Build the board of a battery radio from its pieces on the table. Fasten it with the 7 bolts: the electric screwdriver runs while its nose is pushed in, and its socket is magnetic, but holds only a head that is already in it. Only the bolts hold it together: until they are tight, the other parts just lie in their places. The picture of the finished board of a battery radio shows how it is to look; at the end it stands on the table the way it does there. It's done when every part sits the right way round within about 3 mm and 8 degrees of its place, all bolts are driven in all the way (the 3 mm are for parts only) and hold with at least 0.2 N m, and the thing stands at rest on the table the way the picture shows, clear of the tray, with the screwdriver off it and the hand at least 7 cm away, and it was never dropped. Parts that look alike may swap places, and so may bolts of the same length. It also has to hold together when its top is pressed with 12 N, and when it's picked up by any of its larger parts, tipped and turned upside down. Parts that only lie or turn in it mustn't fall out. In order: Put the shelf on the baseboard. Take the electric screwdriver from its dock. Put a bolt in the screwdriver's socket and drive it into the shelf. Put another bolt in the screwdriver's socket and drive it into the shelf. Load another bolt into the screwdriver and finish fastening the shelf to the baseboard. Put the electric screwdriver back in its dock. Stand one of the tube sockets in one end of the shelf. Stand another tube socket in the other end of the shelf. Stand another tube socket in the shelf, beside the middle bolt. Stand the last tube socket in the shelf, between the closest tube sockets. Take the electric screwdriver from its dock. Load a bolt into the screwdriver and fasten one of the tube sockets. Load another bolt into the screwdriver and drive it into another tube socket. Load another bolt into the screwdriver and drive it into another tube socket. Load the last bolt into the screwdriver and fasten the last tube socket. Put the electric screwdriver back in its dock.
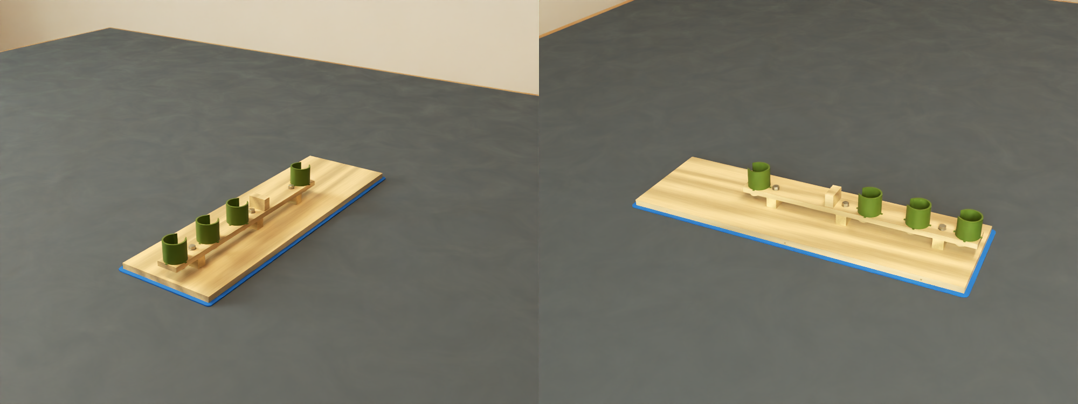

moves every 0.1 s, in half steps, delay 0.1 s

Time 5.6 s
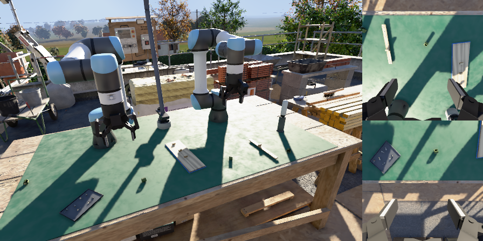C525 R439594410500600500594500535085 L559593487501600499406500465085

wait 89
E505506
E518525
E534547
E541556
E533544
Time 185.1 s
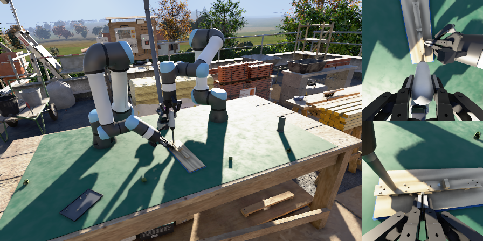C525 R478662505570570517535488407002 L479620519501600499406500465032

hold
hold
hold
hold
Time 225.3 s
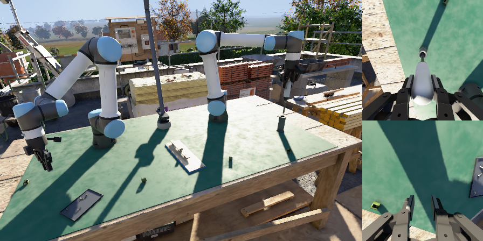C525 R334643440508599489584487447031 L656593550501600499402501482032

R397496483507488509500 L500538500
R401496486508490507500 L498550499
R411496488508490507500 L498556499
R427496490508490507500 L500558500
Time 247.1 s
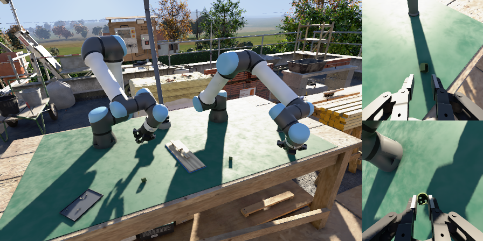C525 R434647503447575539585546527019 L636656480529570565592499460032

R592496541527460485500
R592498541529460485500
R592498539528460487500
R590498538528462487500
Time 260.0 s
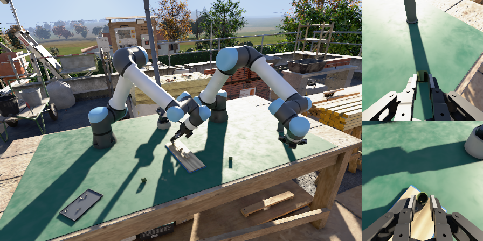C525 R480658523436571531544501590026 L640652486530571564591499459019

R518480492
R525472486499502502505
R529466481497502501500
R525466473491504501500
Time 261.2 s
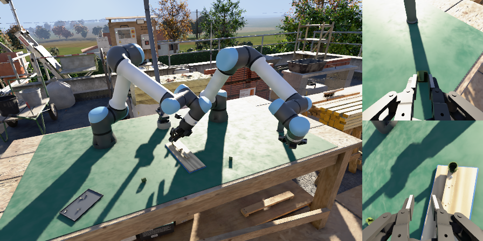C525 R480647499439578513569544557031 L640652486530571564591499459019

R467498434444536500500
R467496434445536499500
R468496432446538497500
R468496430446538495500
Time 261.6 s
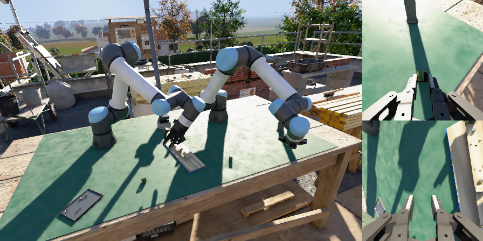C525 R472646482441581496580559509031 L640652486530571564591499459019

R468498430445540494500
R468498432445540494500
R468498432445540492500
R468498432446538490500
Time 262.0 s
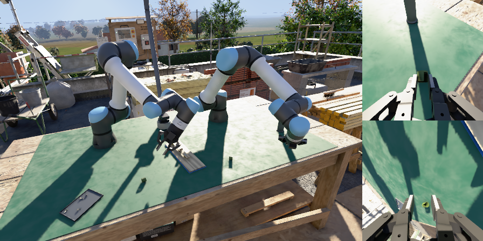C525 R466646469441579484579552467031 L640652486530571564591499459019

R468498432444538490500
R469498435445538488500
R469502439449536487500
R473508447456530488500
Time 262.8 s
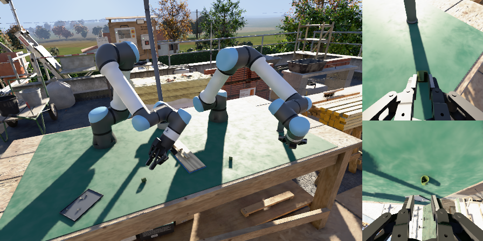C525 R455651446440571463555503416031 L640652486530571564591499459019

R500528500
R500516500
hold
R500502500
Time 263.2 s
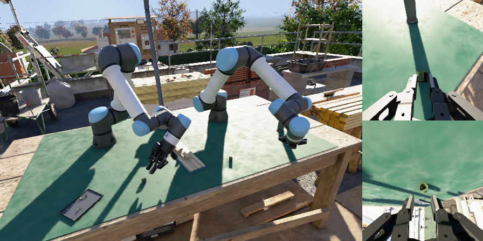C525 R454656446440571462554501416031 L640652486530571564591499459019

hold
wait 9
R496504499 L492500499499502504500
R493510495 L479498499499504508500
R489520489 L460496498498506516500
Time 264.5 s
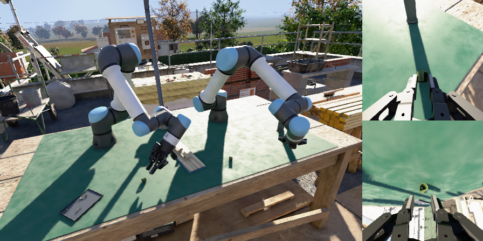C525 R454656446440571462554501416031 L639652486529571564591500459019

R485524488 L441498497498510523500
R483524487 L420498496495514530500
R485520488 L407496497493516536500
R488516491 L399494496492518540500
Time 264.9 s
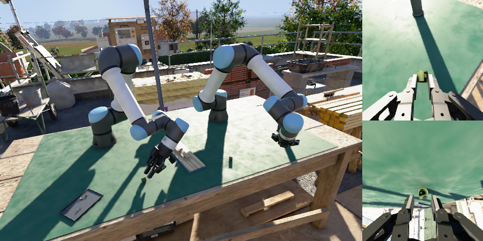C525 R451660444440571462554501416031 L627652486523576561586513451019

R491510495 L397494496492520540500
R494506498 L397496496492520540500
R496504499500500500469 L397496496489520541500
L396496497489522541500
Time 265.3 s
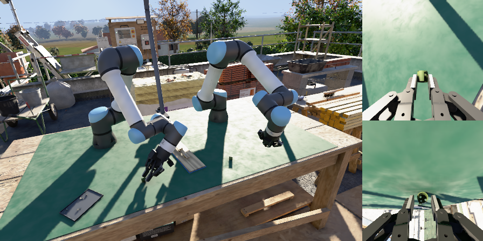C525 R449663442440571462554501416031 L605651485509584553571532438019

L394496497489522541500
R500496500 L397498496488522538500
R500488500 L399496496486522537500
R500474500 L396494497485524539500
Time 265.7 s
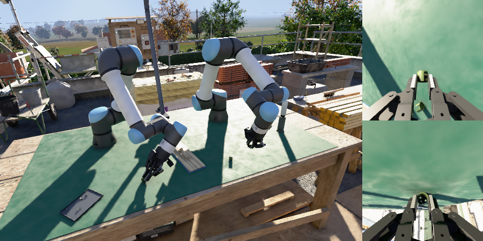C525 R449663442440571462554501416019 L583650484493588546549544424019

R500464500 L397492496485524539500
R500462500 L397492496483522539500
R500464500 L395494495483522539500
R500474500 L395494495482524538500
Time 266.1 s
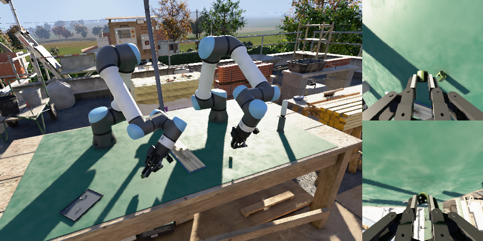C525 R449656442440571462554500416019 L560649483477589539521544413019

R501484498 L395496495482524536500
R501492498 L395494495482522538500
L396494493480522537500
R500500500 L398492494478520537500
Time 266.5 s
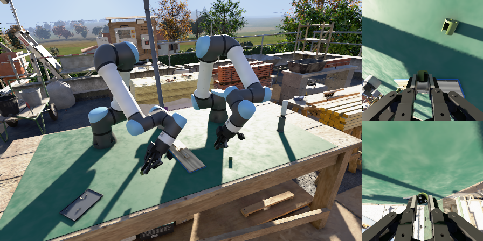C525 R449652442440571462554501416019 L537648482460585534493534406019

L399494496478520535500
L403496496478520535500
L412502497479518533500
L424516497483514528500
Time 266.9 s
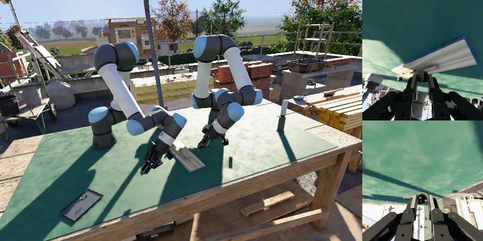C525 R449652442440571462554501416019 L515647481445578529471515405019

L443528498488510521500
L465534497491506514500
L484536498495502507500
L496528500
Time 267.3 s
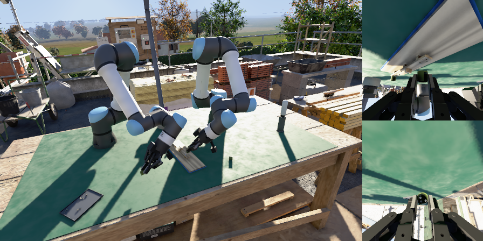C525 R449652442440571462554501416019 L503652481436572527462501408019

L498518499
hold
L500502500
hold
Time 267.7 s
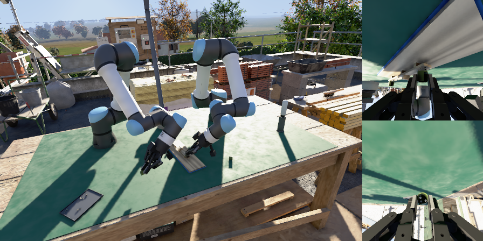C525 R449652442440571462554501416019 L502656481435571527462500408019

hold
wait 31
L501504498
L500506496502500501500
L499508497
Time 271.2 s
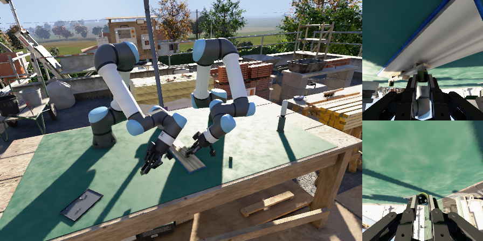C525 R449652442440571462554501416019 L502656480435571527462500408019

L500506500
L500506500
L500504500
L500504500
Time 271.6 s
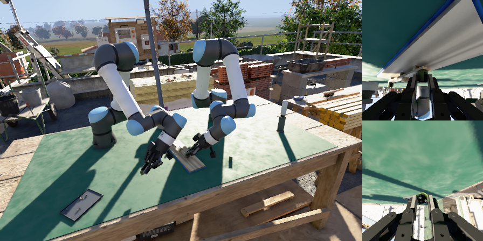C525 R449652442440571462554501416019 L502657480435571527462500408019

hold
hold
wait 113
L500502500501500498514
L500502500501500498507
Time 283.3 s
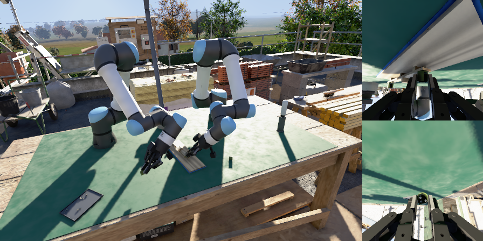C525 R449652442440571462554501416019 L502658480435571527462500408019

hold
hold
hold
hold
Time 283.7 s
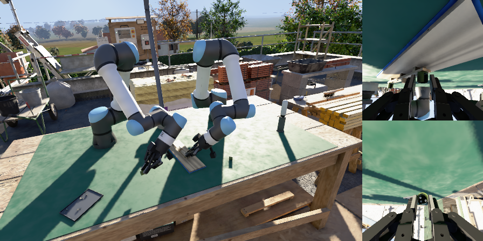C525 R449652442440571462554501416019 L502658480435571528462501408027

R499500502
R502500505504498501500 L504496500
R507498511509494504500 L510492497
R512498519519486507500 L515484493
R519496529527480508500 L522476491500500500505
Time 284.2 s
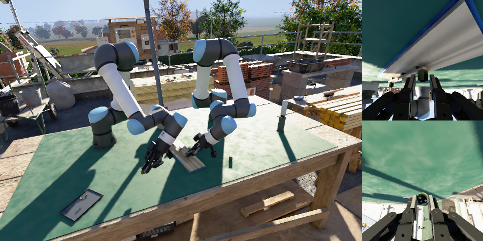C525 R450652444440571464557506418019 L503657480435571527462501408027

R527496542539472510500 L532468489
R531494548547466511500 L539464487
R533494553551464513500 L550466491
R535494554553464511500 L561476497
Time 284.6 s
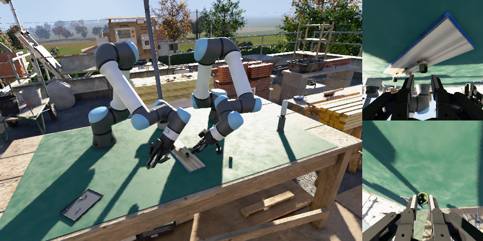C525 R456651453441576472572533439019 L511650477435571527462501408032

R537494555553462511500 L570484501500500500500
R537496555552462509500 L580488504
R537496556553462507500 L589492508501500498500
R537494556553462507500 L594494512
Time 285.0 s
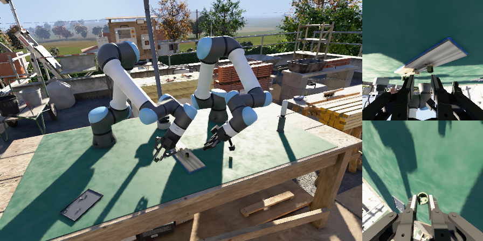C525 R464650465441580485580556479019 L527646478435571526462500407032

R537494555554462505500 L596494512
R535494554554462505500 L596496512
R537494556554464503500 L593498514
R539494555552464503500 L589498512
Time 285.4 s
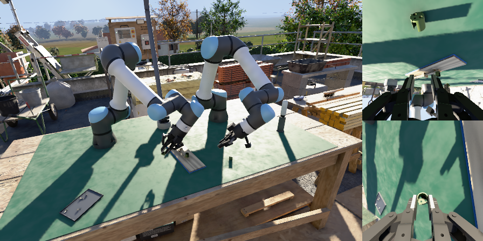C525 R472648477440580499577558525019 L548645481435572527463501407032

R537496556553464501500 L576498509502502501500
R537496556552466498500 L559498507
R537496556552468498500 L538498506
R538494557553468496500 L523498502500502500500
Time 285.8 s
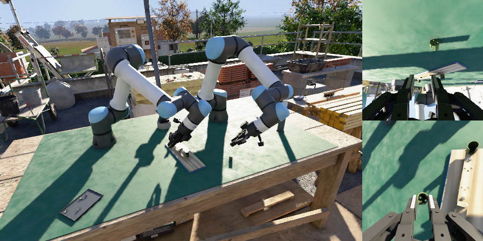C525 R480647489438578514565540564019 L563645483435571527462501407032

R535498554551470496500 L511500500
R531504548544472495500
R526516540538478495500
R521526529529486496500
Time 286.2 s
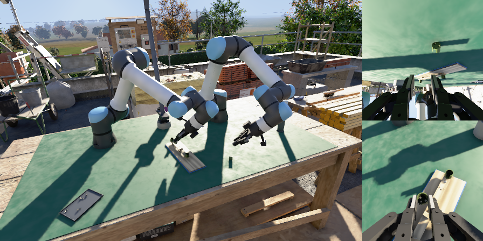C525 R487647501436573526549512586019 L565644483435571528461501408032

R513534518518492498500
R507536509509496499500
R503528503
R500518500
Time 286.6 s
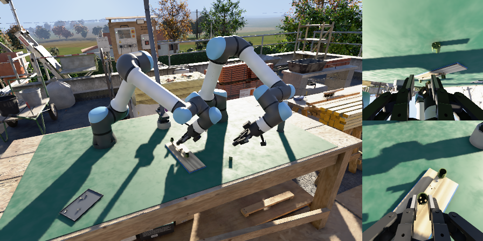C525 R490654504435570531544501590019 L565644483435571528461501408032

hold
hold
R500500500
hold
R500500500500498500500
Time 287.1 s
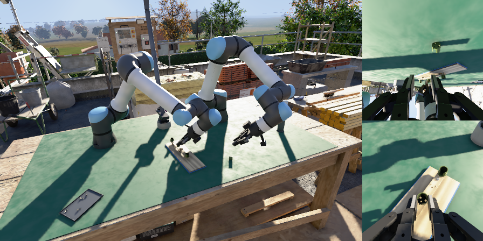C525 R489656504436570531544501590019 L565644483435571528461501408032

hold
hold
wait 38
R501504498501502498500
R501506498
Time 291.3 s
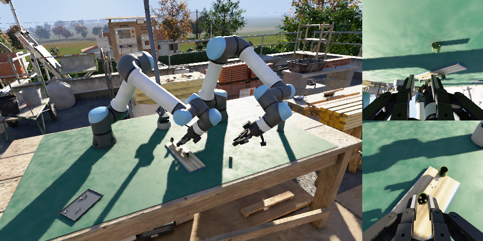C525 R490656504436570531544500590019 L565644483435571528461501408032

R500506500501500498500
R500506500
R500506500
hold
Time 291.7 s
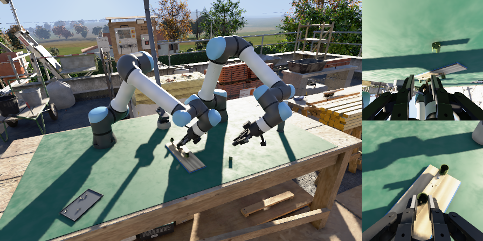C525 R490657504437571531544500590019 L565644483435571528461501408032

R500504500
hold
hold
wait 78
R500502500498500499514
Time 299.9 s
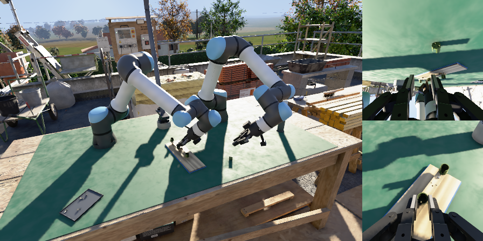C525 R490658504436571531544500590019 L565644483435571528461501408032

R500502500498500499507
hold
hold
hold
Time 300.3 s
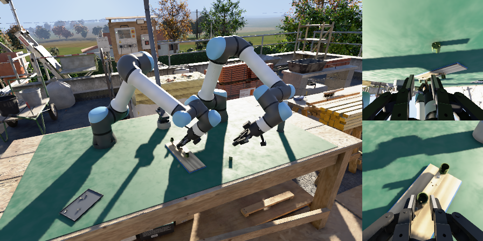C525 R490658504437571531544500590026 L565644483435571528461501408032

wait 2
R503496499
R508490496
R515482493
R521474489502500501483
R525468484503500499500 L498500499502502494500
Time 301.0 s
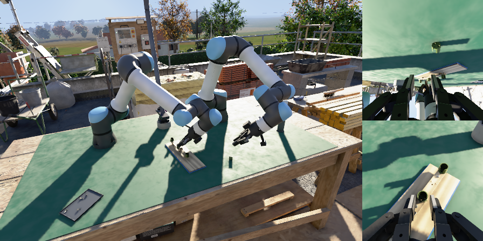C525 R491656503437571531544500590026 L565644483435571528461501408032

R523466479503500497500 L496500500504504489500
R511470472505498493500 L491500501506508479500
R493478463509494488500 L487502500507514469500
R467486456513490482500 L483502500508516456500
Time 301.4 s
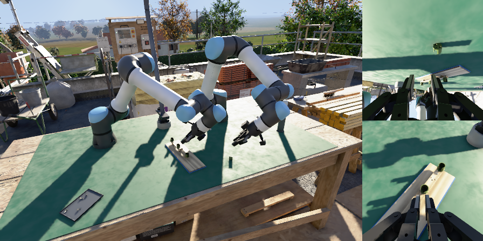C525 R495648497439573532542496590009 L563645483445577533458509410032

R449496449517488478500 L479504499505516446500
R436500444518486475500 L478502496501516441500
R429502439518484470500 L478500496496514437500
R429502439514482469500 L478500496488510436500
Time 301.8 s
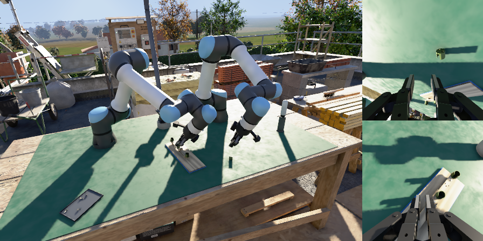C525 R485647488447577536533479592009 L560645482477589540455527415032

R426502436511480470500 L476500495482508435500
R425504438509480469500 L476500495475506437500
R425504438507480471500 L476500495467504441500
R425504438504478472500 L476500495462502443500
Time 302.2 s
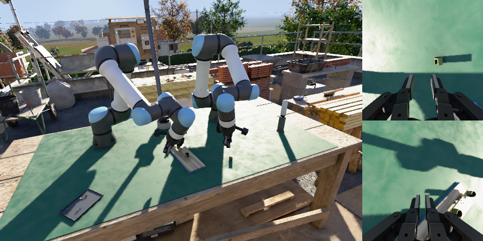C525 R470648474461584538514464592009 L555645481522593529465535413032

R427502438504478472500 L476500495456500445500
R428502437502476473500 L479504494454500453500
R426504436499476474500 L479510494455500462500
R426504436498476476500 L482522496462500471500
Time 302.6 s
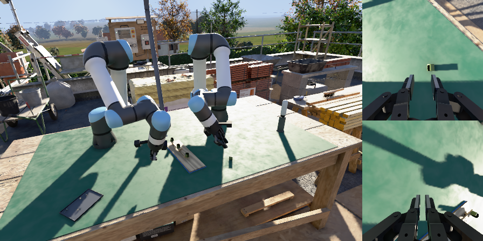C525 R452649459475590536487460591009 L550645480559581499477515404032

R426502436496476477500 L487534500470500478500
R428500437493474478500 L494540500482500487500
R425502438493474478500 L496540500489502494500
R425502438493474480500 L498530499
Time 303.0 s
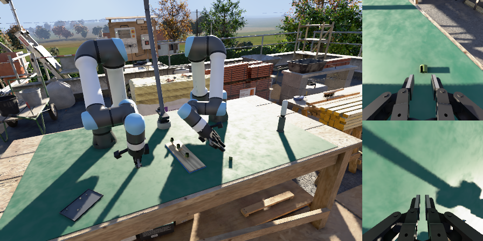C525 R437650447485594531467466588009 L547652480569571486479501402032

R425502438489474483500 L500520500
R426502436489474485500
R426504436488472487500
R426504436487472489500
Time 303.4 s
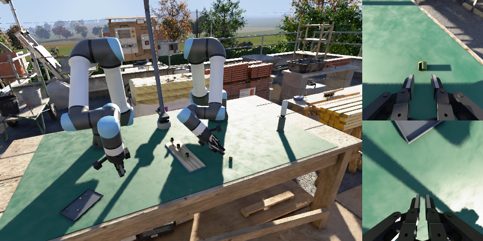C525 R421650433493597523446477581009 L547656479569571484478499402032

R426502436487472489500
R428502437486472491500
R426504436483472494500
R430508442484474496500
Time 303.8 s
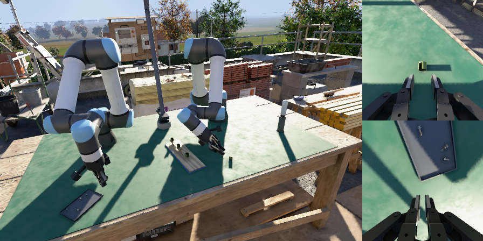C525 R405651419499599514429489569009 L547656479569571483478499403032

R435512446486476497500
R445520454487480500500
R460524464491484501500
R476522478496490500500
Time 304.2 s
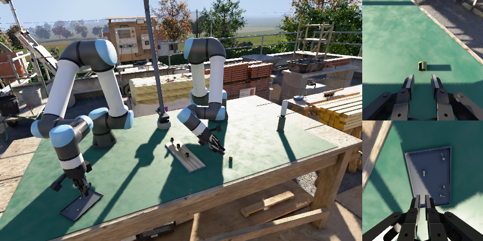C525 R390654407500600503416499555009 L547656479569571483478499403032

R487516489496496500500
hold
L500502500
hold
